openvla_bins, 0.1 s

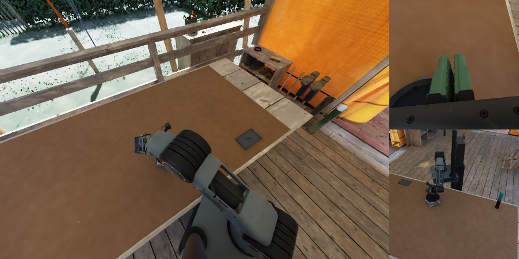R -77 70 690, 81 1 58, 54 37 -76, 6. Base. Head 25 56. Camera 736, 0 -56 -83

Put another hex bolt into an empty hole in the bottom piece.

111 131 127 146 127 121 0 128 128 128 128 128
